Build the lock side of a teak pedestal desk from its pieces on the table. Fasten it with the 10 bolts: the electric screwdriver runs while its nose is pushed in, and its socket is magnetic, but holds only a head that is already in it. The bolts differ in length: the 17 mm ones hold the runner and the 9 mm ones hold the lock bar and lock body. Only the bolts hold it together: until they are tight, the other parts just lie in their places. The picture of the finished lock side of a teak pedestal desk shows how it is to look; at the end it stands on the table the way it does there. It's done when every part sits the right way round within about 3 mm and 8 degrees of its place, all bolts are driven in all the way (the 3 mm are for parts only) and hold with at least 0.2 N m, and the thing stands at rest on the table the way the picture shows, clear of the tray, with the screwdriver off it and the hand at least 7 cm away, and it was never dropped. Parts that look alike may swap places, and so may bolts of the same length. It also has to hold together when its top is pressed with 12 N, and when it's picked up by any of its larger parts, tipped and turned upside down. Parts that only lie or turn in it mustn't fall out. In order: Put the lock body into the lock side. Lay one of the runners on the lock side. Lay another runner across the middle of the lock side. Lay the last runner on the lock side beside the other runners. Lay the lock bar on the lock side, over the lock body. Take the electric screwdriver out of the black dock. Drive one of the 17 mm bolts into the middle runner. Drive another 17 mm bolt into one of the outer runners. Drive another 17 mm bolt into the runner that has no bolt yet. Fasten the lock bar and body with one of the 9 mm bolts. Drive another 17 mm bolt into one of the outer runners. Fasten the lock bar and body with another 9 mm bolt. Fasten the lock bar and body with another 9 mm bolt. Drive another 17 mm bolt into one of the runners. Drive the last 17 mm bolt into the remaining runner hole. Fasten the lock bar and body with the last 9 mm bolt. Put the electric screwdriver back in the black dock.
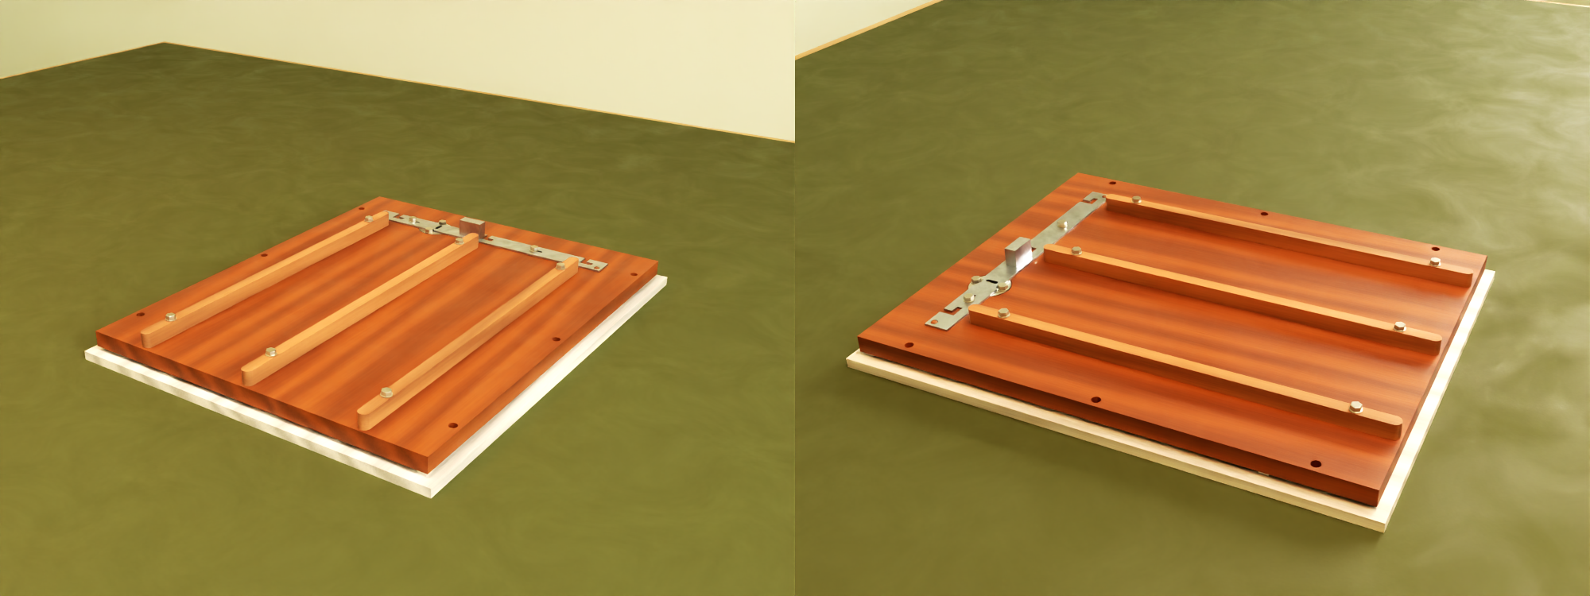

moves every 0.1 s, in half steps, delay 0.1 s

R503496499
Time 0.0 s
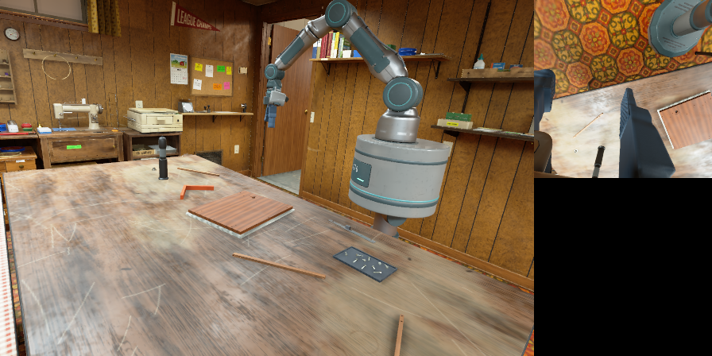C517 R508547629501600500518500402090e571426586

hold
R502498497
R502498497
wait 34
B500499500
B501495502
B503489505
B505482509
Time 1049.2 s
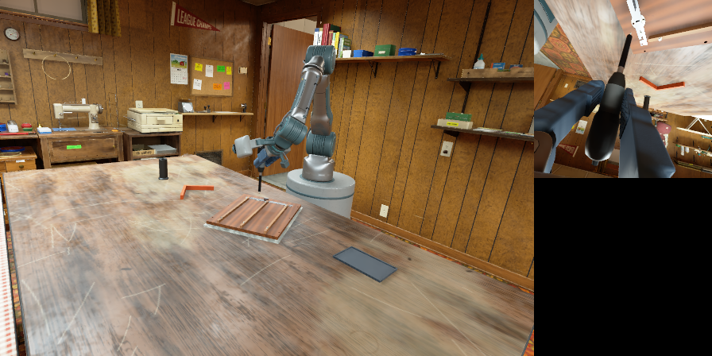C517 R495575541456563564417500444030e551471565

R503502499
hold
hold
hold
hold
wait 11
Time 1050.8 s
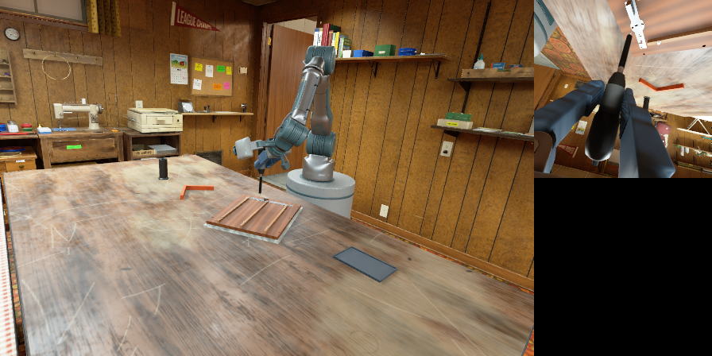C517 R495576540456563564417500444030e551471564

hold
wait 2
R500498500
R500500500
R501502503
R499504504
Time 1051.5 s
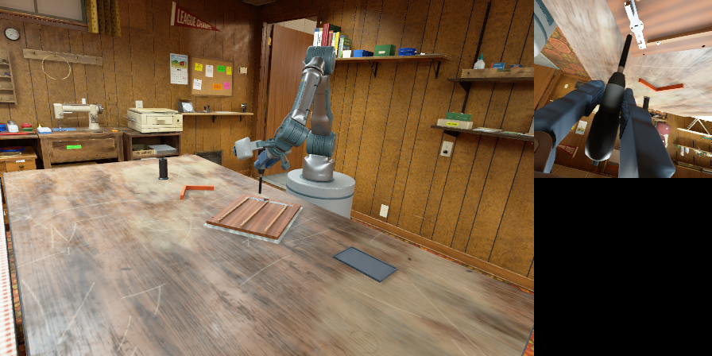C517 R495576540456563564417500444030e551471564

R499504504
R499504502
R500504500
R500504500
R502504501
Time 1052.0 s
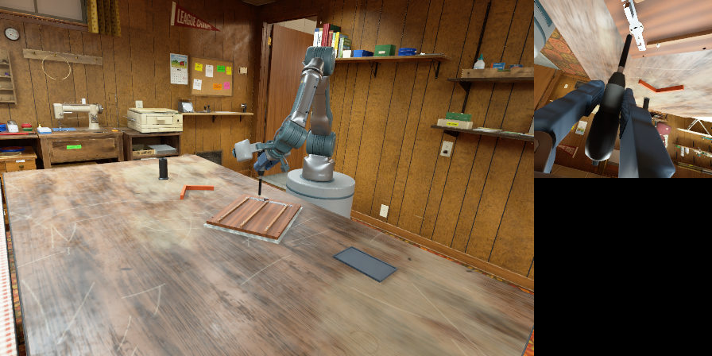C517 R495578540456563564417500444030e550472562

R501504503
hold
R499498504
R501498503
R501498503
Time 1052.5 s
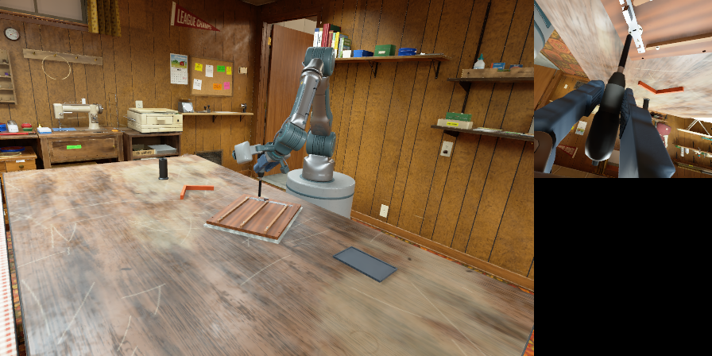C517 R495579540456563564417500444030e550472562

R501500503
hold
R501500503
R501500503
R501502503
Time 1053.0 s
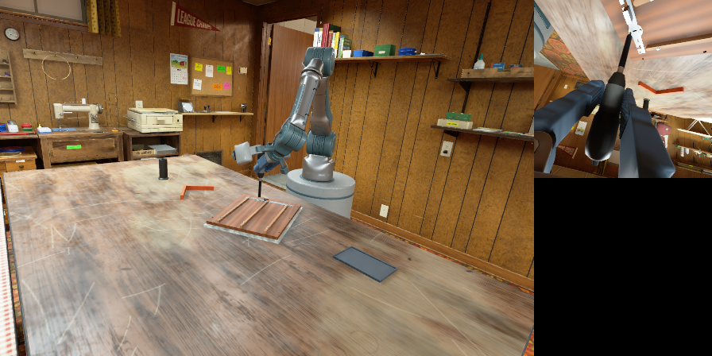C517 R495580540456563564417500444030e550473562

R499502502
R499502502
R501496503
hold
hold
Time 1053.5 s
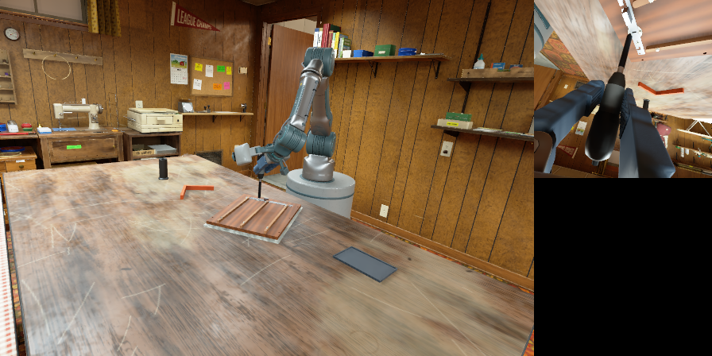C517 R495581540456563564417500444030e549473561

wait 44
R501500503
R501502503
R501504503
hold
R500502500
hold
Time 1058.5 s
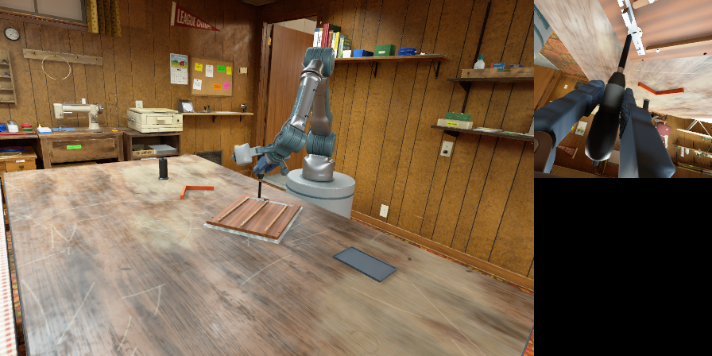C517 R495581540456563564417500444030e549473561

R502502501
R502504504
hold
R501502506
hold
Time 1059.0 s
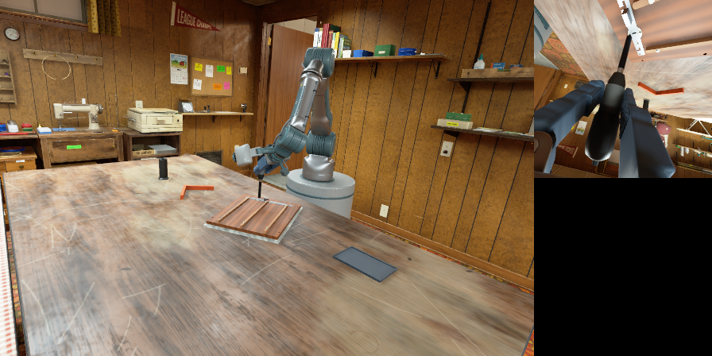C517 R495581540456563564417499444030e549473561

R499502504
R498502503
hold
R499502502
hold
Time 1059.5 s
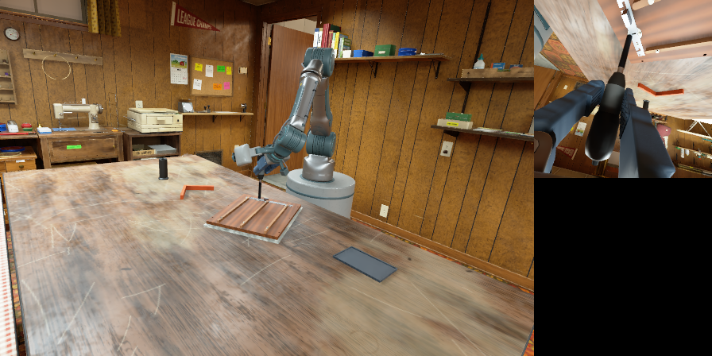C517 R495582540457564564417500444030e549473561

R500502500
R502502501
hold
R501502503
hold
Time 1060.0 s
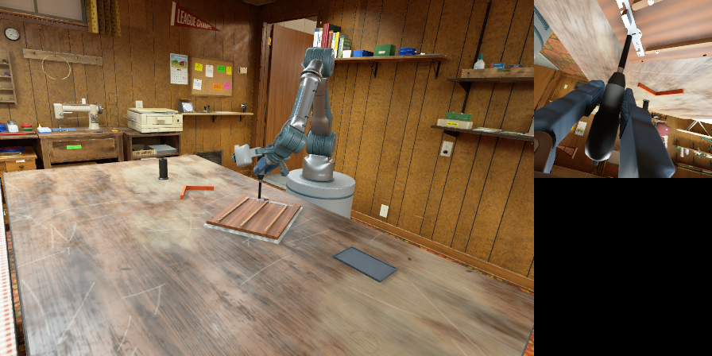C517 R495582540456563564418499443030e549473561

R501504503
hold
hold
hold
hold
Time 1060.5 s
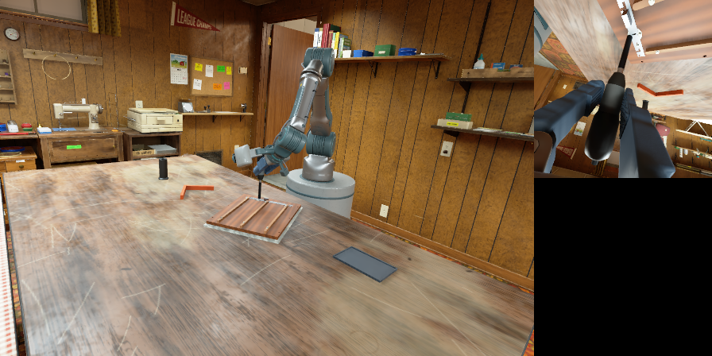C517 R495582541456563564418500443030e549473561

R497504498
hold
R497502501
R496504502
hold
